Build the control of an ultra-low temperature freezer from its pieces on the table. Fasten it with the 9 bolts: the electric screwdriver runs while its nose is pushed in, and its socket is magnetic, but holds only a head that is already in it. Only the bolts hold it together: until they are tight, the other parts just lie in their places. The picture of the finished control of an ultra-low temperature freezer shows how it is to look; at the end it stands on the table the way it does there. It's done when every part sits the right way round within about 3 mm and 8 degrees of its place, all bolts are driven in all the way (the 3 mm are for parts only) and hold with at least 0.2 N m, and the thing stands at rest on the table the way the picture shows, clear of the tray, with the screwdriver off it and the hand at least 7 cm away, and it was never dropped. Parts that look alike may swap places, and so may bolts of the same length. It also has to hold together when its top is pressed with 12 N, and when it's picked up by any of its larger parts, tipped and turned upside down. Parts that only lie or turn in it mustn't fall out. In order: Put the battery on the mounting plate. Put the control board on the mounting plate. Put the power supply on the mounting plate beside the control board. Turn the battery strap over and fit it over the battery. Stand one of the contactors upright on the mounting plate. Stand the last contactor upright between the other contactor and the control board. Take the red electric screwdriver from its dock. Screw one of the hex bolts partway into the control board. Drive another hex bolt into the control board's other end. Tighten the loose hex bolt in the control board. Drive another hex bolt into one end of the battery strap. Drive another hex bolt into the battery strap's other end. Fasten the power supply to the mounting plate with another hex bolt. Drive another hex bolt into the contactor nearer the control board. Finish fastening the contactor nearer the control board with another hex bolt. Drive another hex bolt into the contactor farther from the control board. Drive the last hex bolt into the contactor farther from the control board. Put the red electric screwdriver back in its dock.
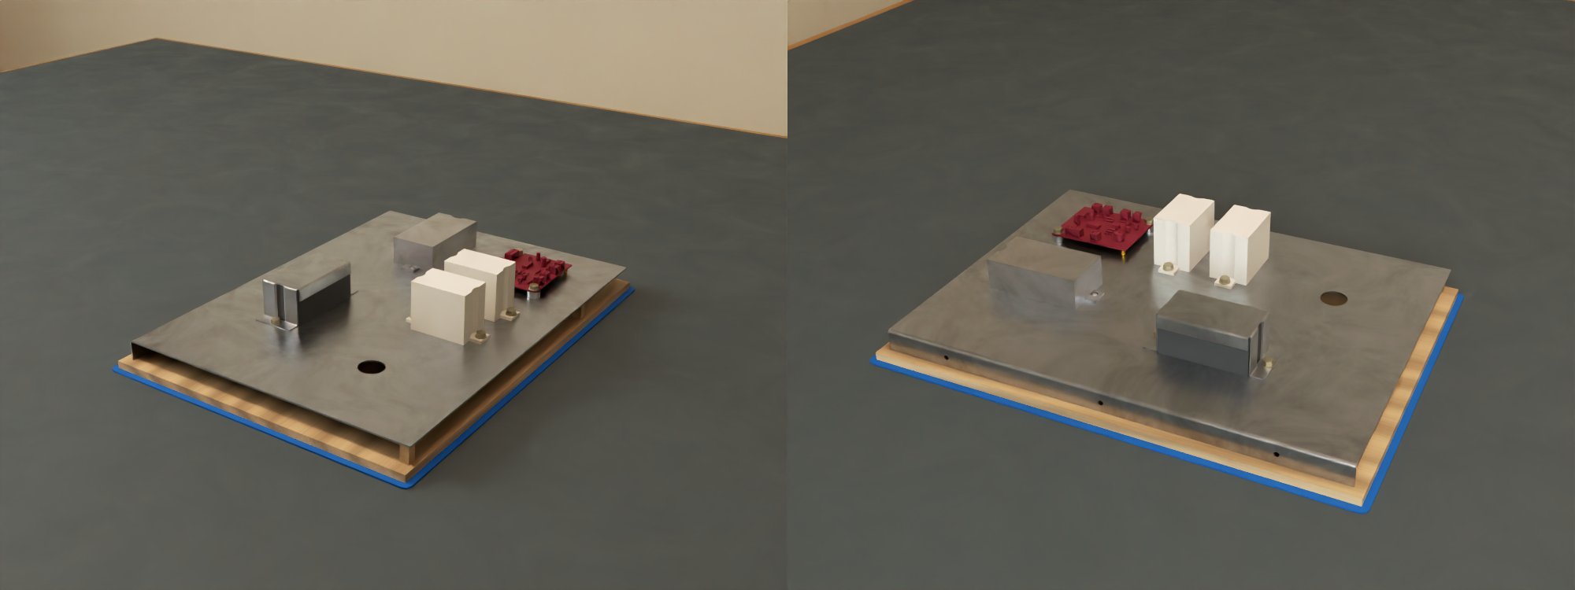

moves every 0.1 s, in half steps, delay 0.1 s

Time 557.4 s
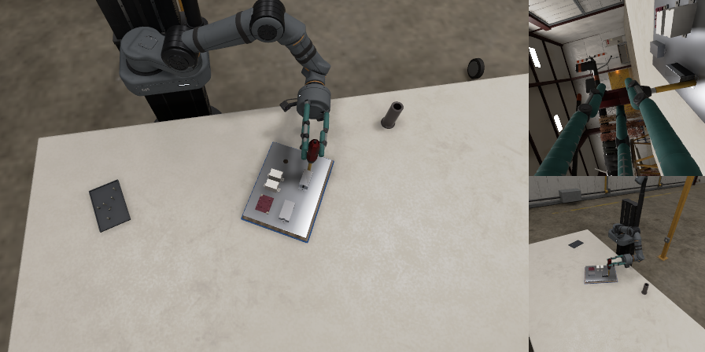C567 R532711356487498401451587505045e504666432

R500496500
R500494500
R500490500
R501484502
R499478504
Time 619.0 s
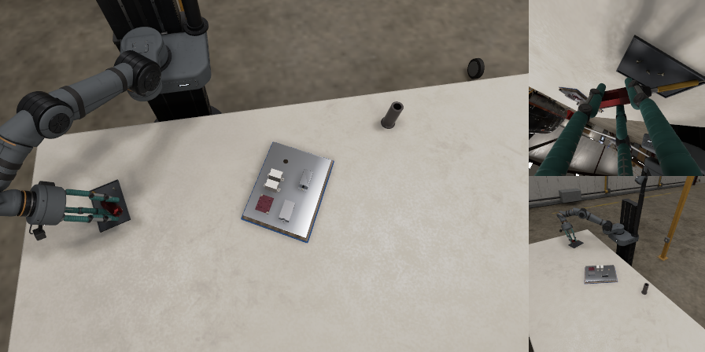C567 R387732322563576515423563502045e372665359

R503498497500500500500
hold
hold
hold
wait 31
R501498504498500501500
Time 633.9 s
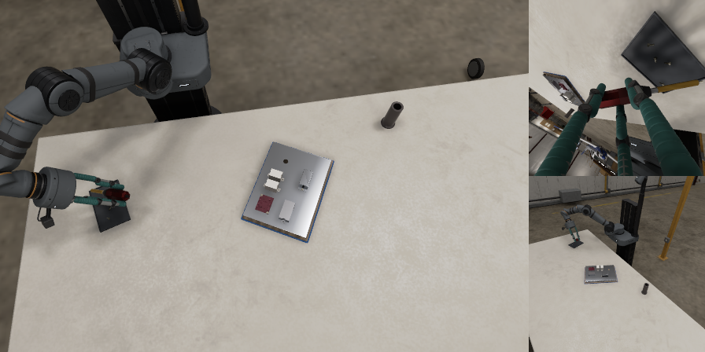C567 R392726329557581514422558478045e382653367

R588450487497494474500
R598458486495494474500
R602464487496494476500
R600466487496496476500
R600470486496496476500
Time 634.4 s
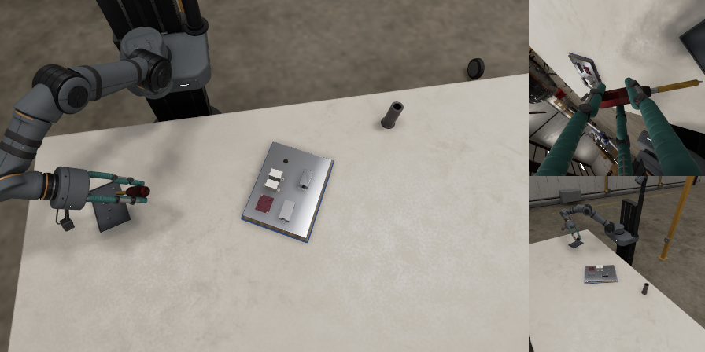C567 R418713326573567515439574471045e391650366

R600474486494498477500
R602478485494498477500
R602478487494498477500e548516493
R604480486496496476500
R606482486494498477500
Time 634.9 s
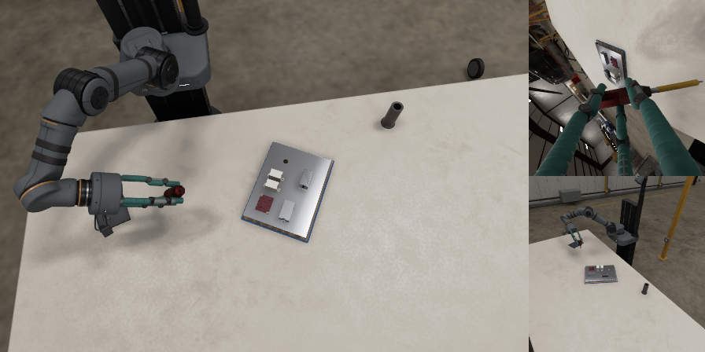C567 R442707322584552515455583466045e400652364

R605484484494498479500
R603484483494500479500
R604484485494500477500
R602486485494500477500
R602486485492500477500
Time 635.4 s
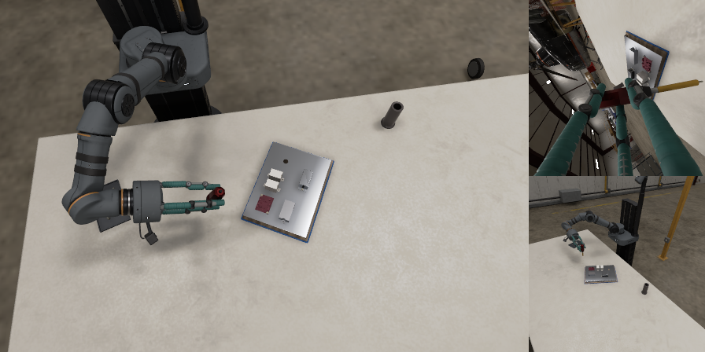C567 R471703318593534515474588461045e414658361

R604486485492500477500
R604488485493502475500
R602490485493502475500
R593494485491502475500e550548493
R581498486492502477500
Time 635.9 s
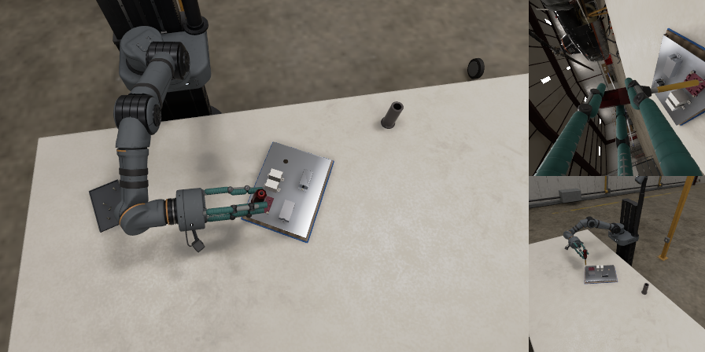C567 R498700314598513515495589455045e427667358

R557510489495504483500
R535520493496504486500
R514524496
R504522499
R498514499500500500500
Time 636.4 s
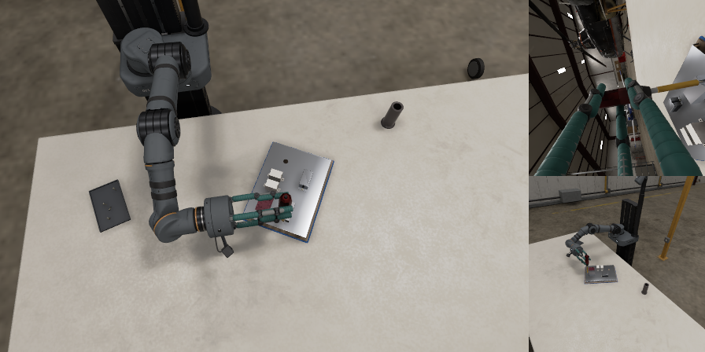C567 R513703312599499513507587451045e435678355

R498510501
hold
R500502500
hold
hold
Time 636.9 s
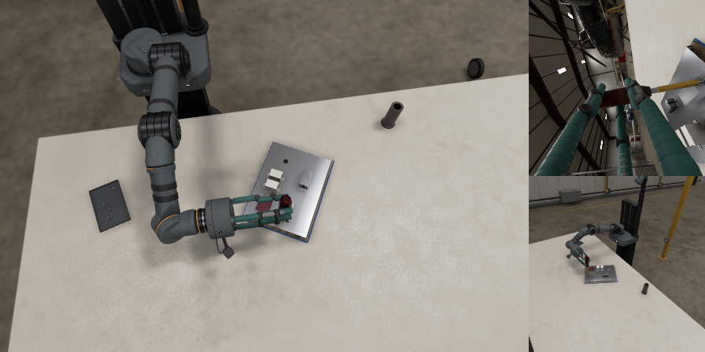C567 R513706312599499513507587450045e435680355

hold
hold
hold
hold
hold
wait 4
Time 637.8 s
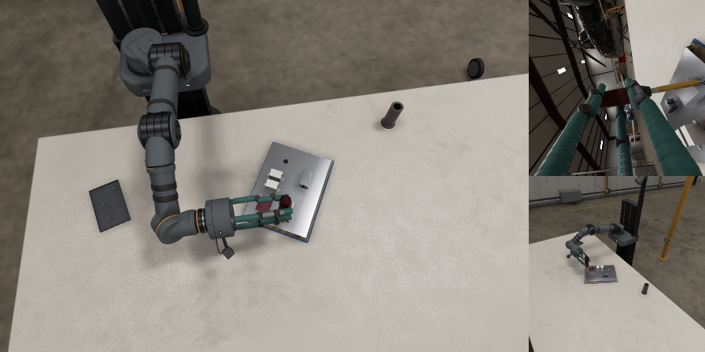C567 R512706312599499513507587450045e435680355

hold
hold
hold
hold
hold
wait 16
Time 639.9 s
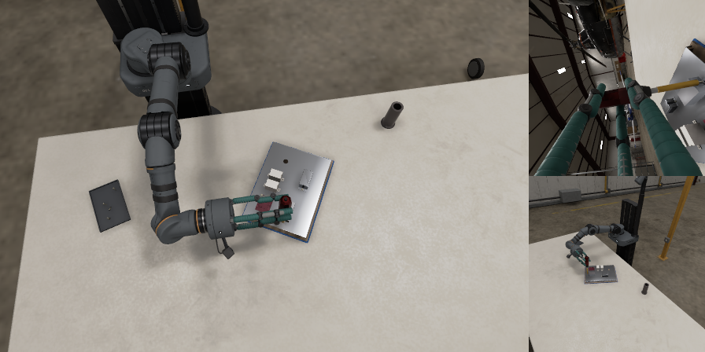C567 R512706312599499513507587450045e435680355

hold
hold
hold
hold
hold
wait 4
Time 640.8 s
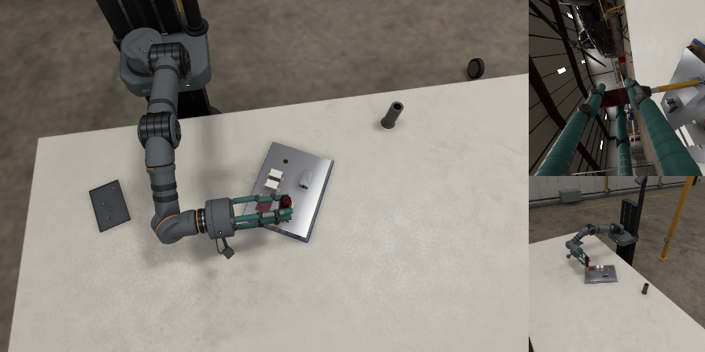C567 R512706312599499513507587450045e435680355

hold
hold
hold
hold
hold
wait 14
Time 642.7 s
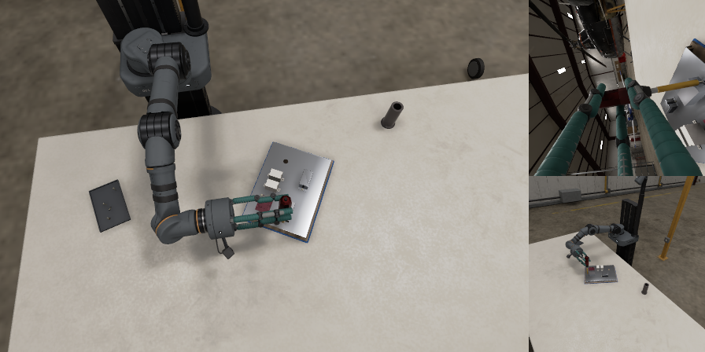C567 R512706312599499513507587451045e435680355

hold
R501500502
hold
R501502504
R501502504
R501502502
R500502500
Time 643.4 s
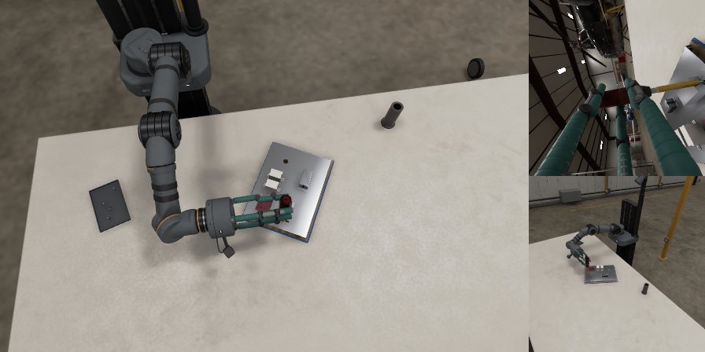C567 R513707313599499513507587450045e435680355

R500502500
R500502500
R500502500
R500502500
R500502500
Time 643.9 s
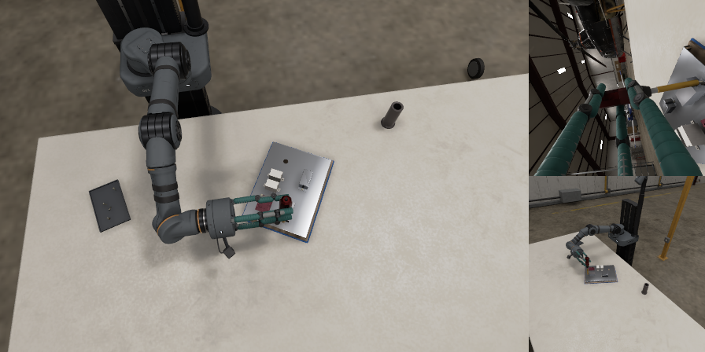C567 R513708313599499513507587451045e435680355

hold
R500500500
R500500500
hold
R500502500
hold
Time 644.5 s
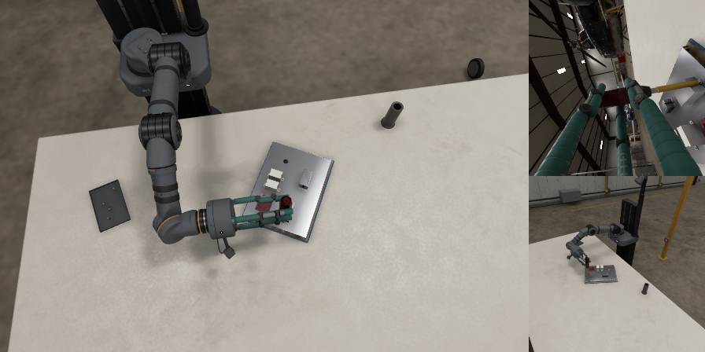C567 R513708313599499513507587451045e435681355

hold
R499500502
hold
hold
hold
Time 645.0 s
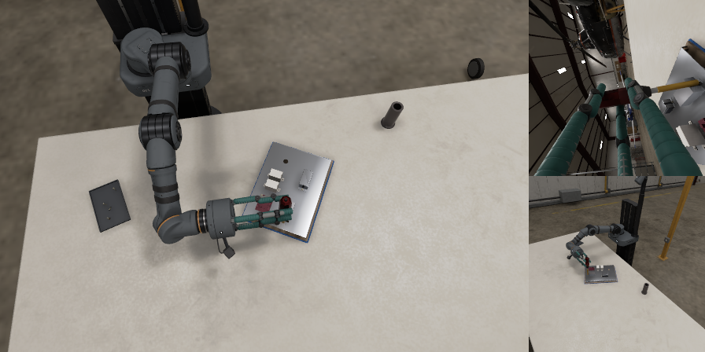C567 R513709313599499513507586450045e435681355

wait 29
R500502500
R501506502
R501508502
R502510501
R502510499
R502512499
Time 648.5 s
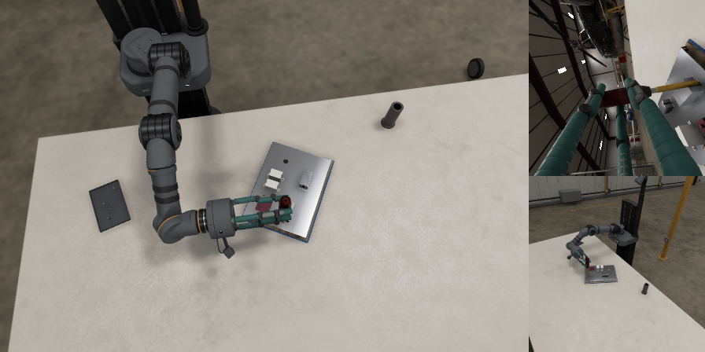C567 R513709313599499513508586450045e435682354

hold
hold
hold
hold
hold
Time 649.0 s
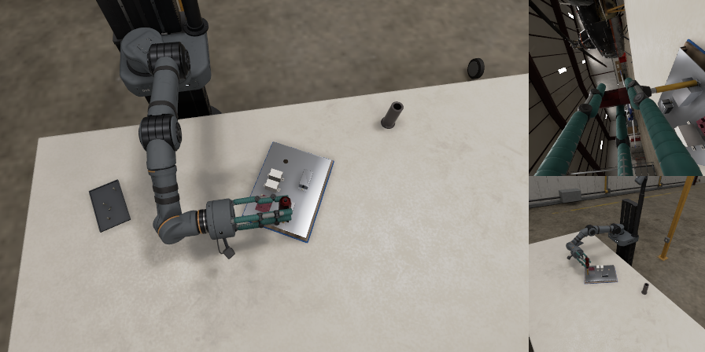C567 R513709313599499513508586450045e435682354

hold
hold
hold
hold
hold
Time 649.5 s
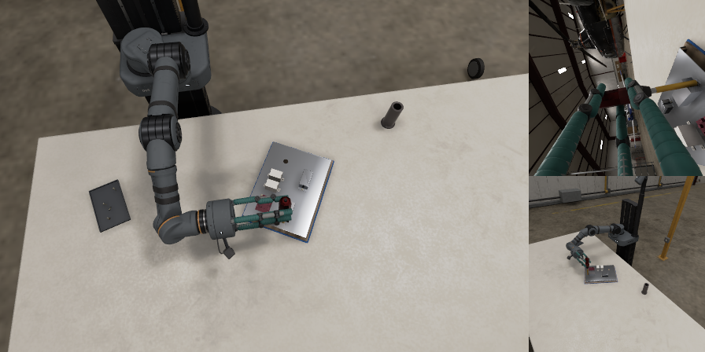C567 R513709313599499513508586450045e435682354

hold
hold
R500510500
hold
hold
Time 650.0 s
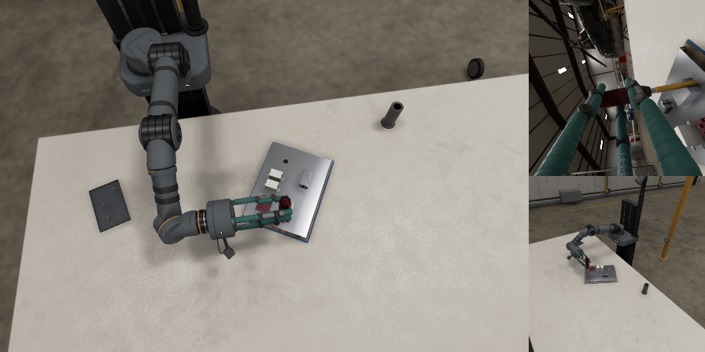C567 R512710313599498513508586450045e435682354

hold
hold
hold
R502510499
hold
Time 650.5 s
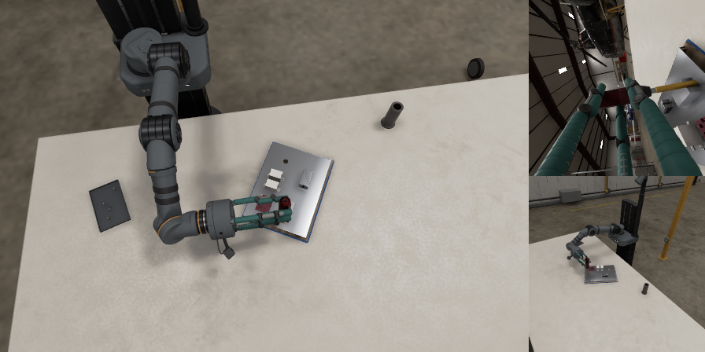C567 R512710313599498513508586450045e435682354

hold
hold
hold
hold
hold
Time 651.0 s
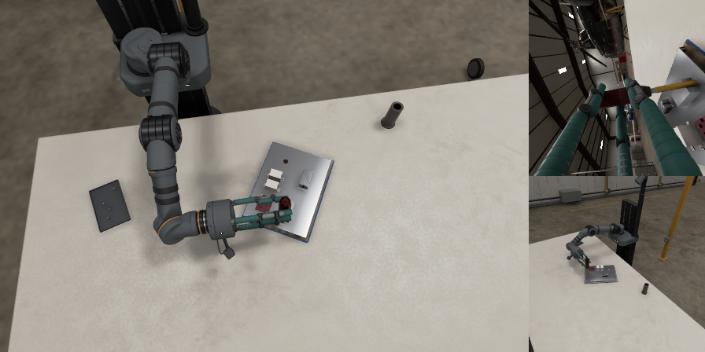C567 R512710313599498513508587451045e435682354

hold
hold
hold
R502510499
hold
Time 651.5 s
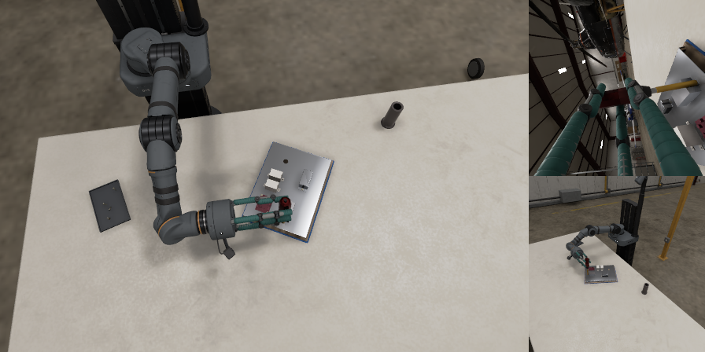C567 R513710313599498513508587451045e435683354

hold
hold
hold
hold
R500510500
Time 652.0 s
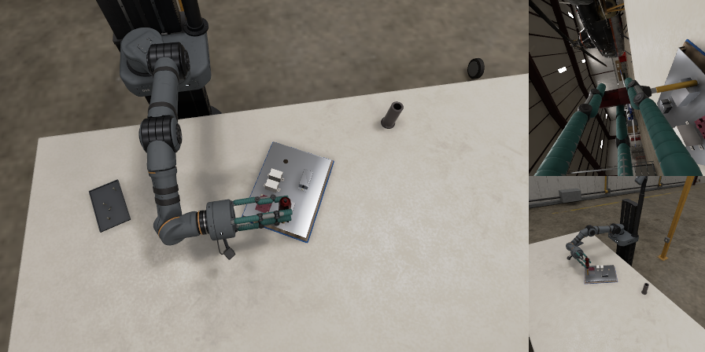C567 R513710313599499514508587451045e435683354

hold
hold
hold
hold
hold
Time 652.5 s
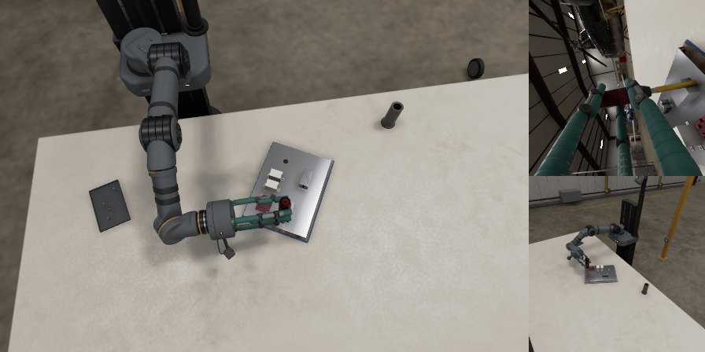C567 R512710313599498513508587450045e435683354

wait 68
R502504499
R502500499
R501498502
R500494500
R500490500
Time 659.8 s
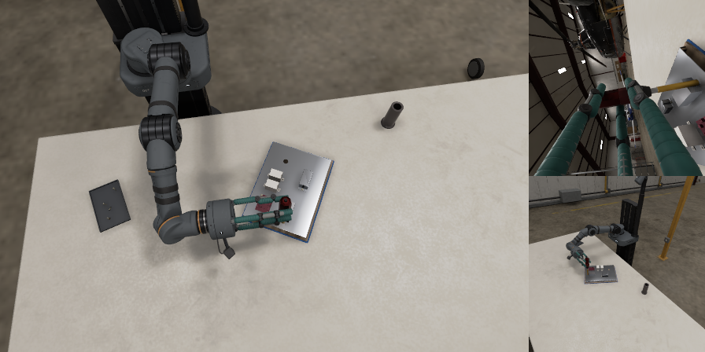C567 R513710313599499513507586450045e435681354

R499484498
R498476499
R496474499
R496468499498500501500
R488466503493500504500
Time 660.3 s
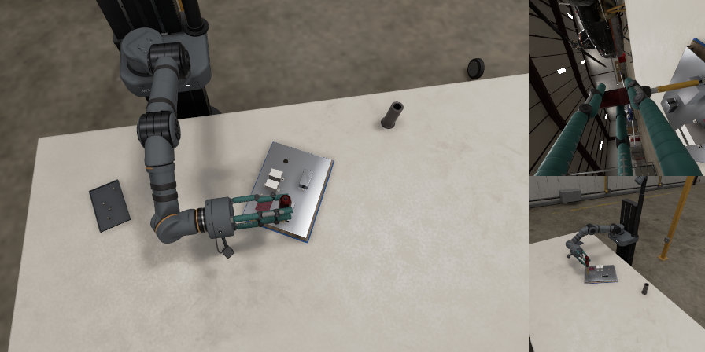C567 R512704312599500513507586450045e435678355

R475478509482498511500
R459492515472496520500
R438500523462492527500e477448529
R419502530456488530500
R407504533454486531500
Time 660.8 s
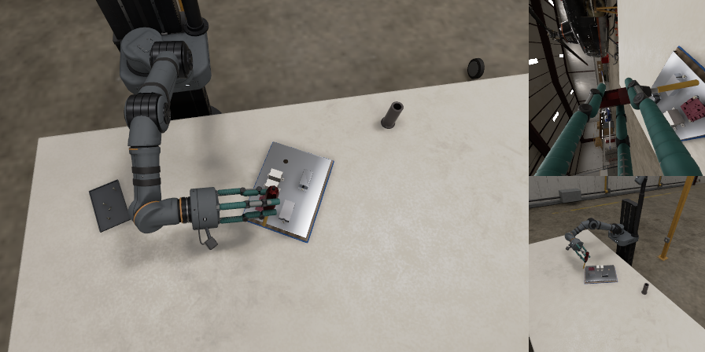C567 R499701317596523514494569428045e429664362

R404508534457482532500
R402508535459478532500
R402508535461476531500
R402508535462476529500
R404508534466474528500
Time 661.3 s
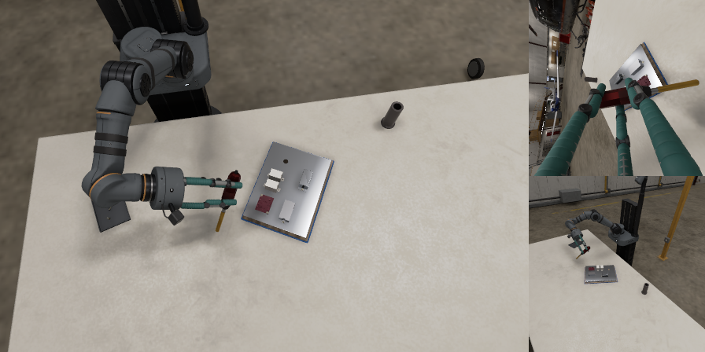C567 R473704326583554514493535406045e422649372

R402510535469472529500
R397510534471470531500
R397510534472468528500
R397512534474466528500
R400514535475466530500e493480529
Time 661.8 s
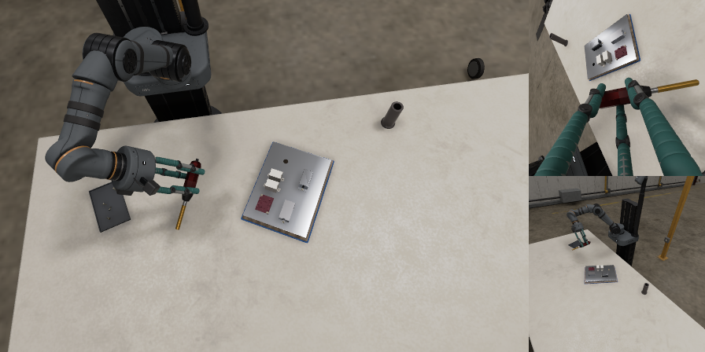C567 R447706335562577515514508401045e416639380

R400512535477466529500
R404510536481464528500
R398514536483462529500
R397514534483462529500
R397514534486460531500
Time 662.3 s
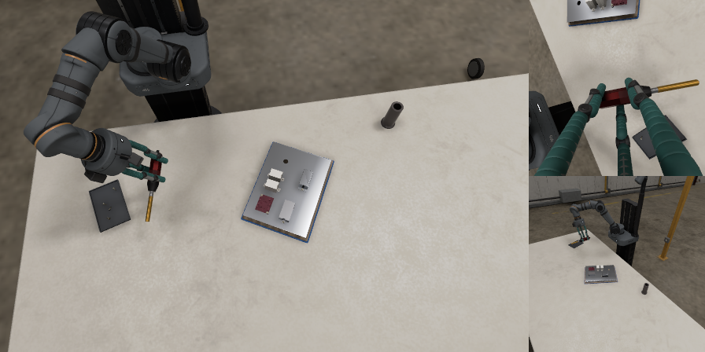C567 R420710344535593514544497410045e415633389

R397514534489460530500
R397514534491460529500
R399514533494458531500
R401514533496458530500
R401516533498458532500
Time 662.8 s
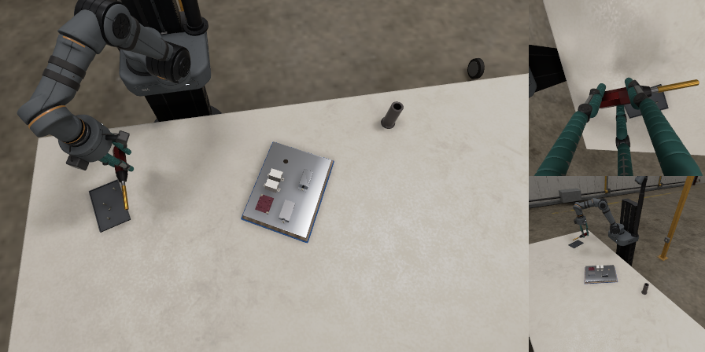C567 R394714354504599514574507433045e416630396

R399518533500458531500
R401518533503456532500
R401518533507456533500
R405522532509456533500
R410526528511458532500
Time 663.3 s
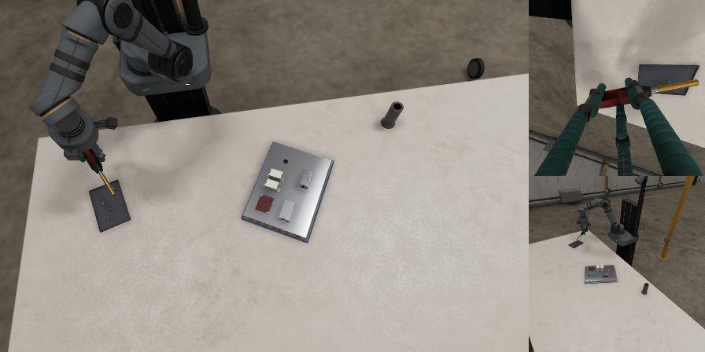C567 R367720363470595512589532467045e417628402

R424528525513462532500
R443530518514468527500e504516499
R461530510512476520500
R479528506508484512500
R490524501
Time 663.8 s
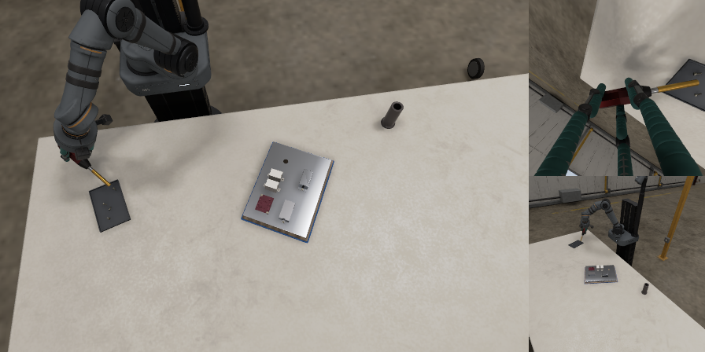C567 R354727367449585511585552493045e417631401

R500518500
R502510499
R500506500
hold
hold
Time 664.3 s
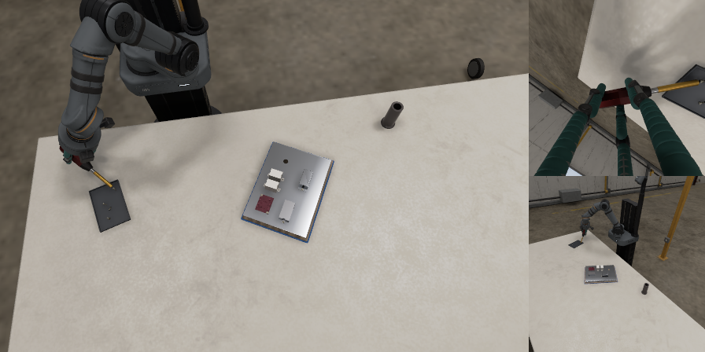C567 R353731367448584511585553495045e416633400

R502500499
R502500499498500501500
hold
hold
hold
hold
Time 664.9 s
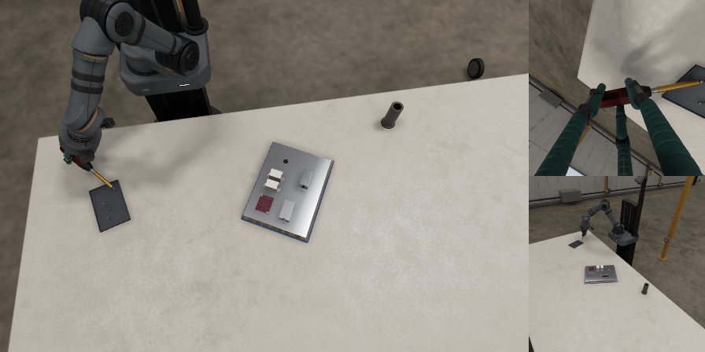C567 R353731367447584510584553495045e416633400

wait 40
R500500500
R501502498
R501502498
R501502498
R502502499
R504500499
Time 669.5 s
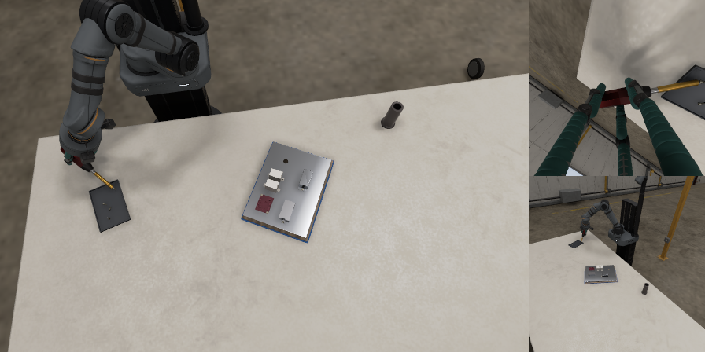C567 R353732367447584510584553495045e416633399

R506500498
R505500497
R507500494
R508500492
R512498491
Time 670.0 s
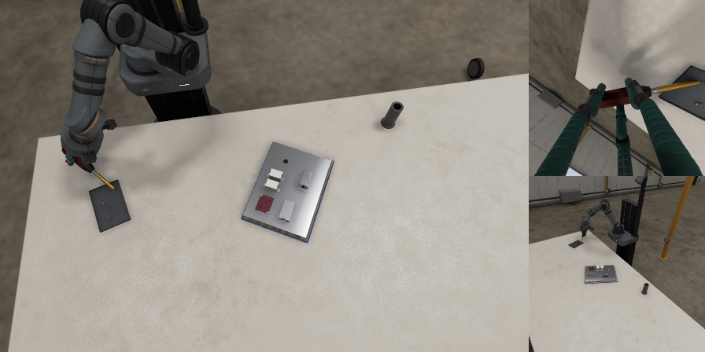C567 R355732366448585510585553494045e416633399

R516498490
R513498488501498502500
R507500488500496500500
R501500487500496500500
R499500488500494500500
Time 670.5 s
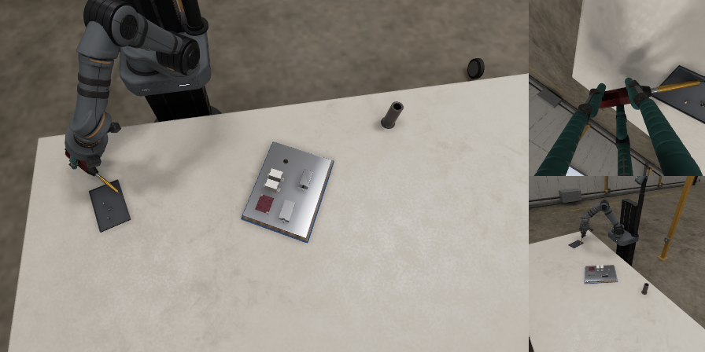C567 R358732363447584509585553496045e418634398

R501500487
R501498489
R503498489501498502500
R505500488
R509500487
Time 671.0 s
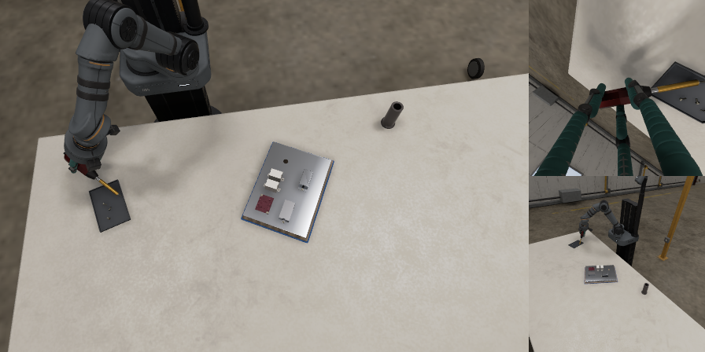C567 R358732359447585508585553498045e418634397

R508500483
R509498479
R511498478502500499500
R512498476
R512500474
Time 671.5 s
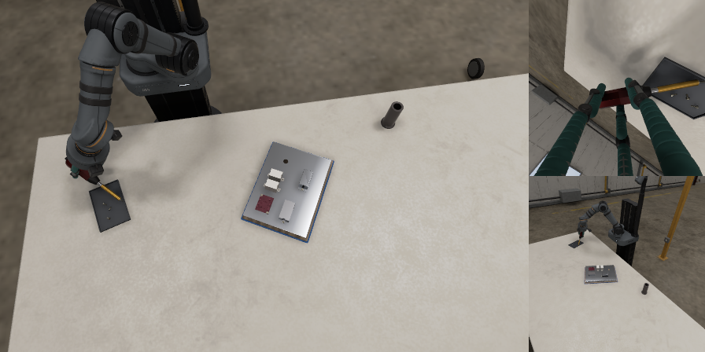C567 R361732354447585508585553499045e418636393

R510500475
R510498477
R512500476
R510500475
R510500475
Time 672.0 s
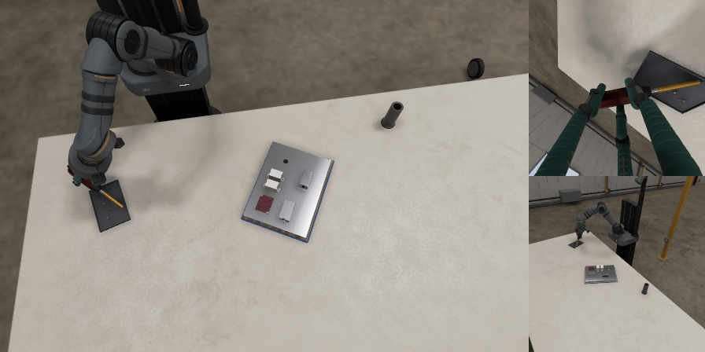C567 R364732348447585508585553499045e419638388

R510500477
R511500480
R510498483
R505498486
R502498491
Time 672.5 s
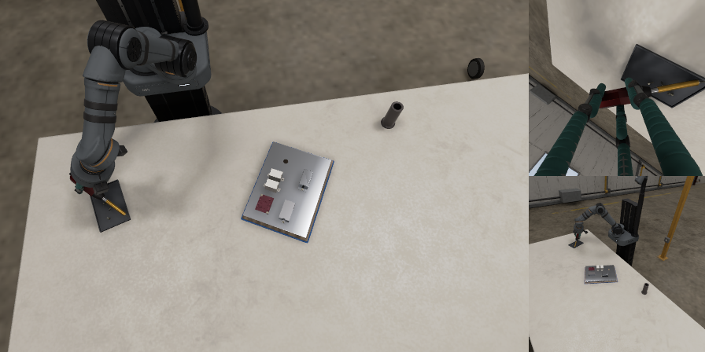C567 R366732342447585508585553499045e420639385

hold
hold
R499498502
R497498503
hold
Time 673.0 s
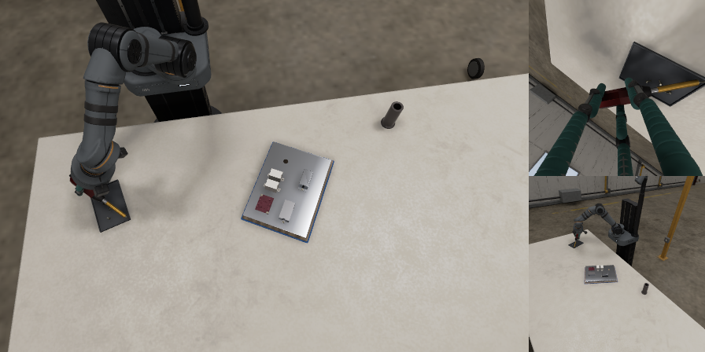C567 R366732342447585508585553499045e419639385

hold
hold
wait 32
R501498502497498503500
R501498502491496506500
R501496502491496506500
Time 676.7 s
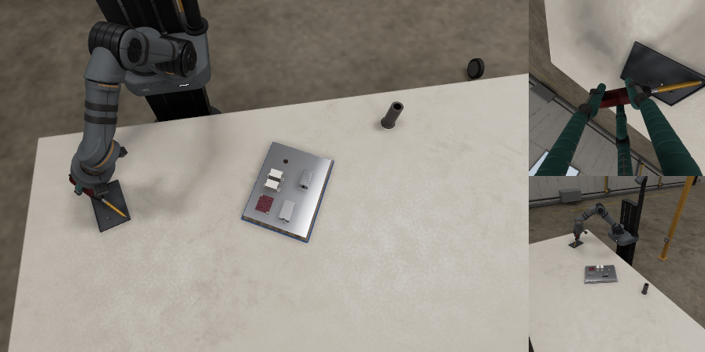C567 R365732342445584505584555498045e421639387

R501498502495496503500
R500498500497498503500
hold
R500498500498498501500
hold
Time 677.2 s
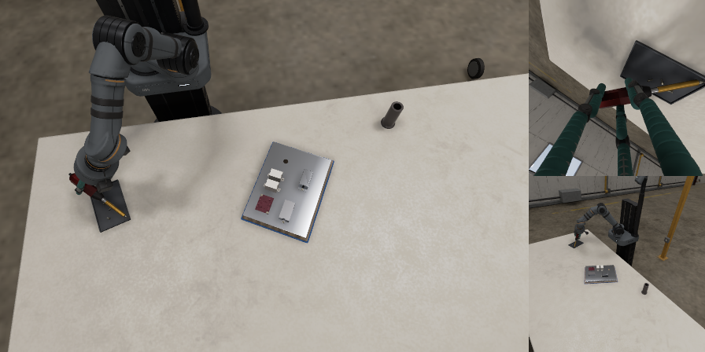C567 R366732342443582502582557498045e422638388

R500498500
hold
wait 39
R502500499
hold
R504500499
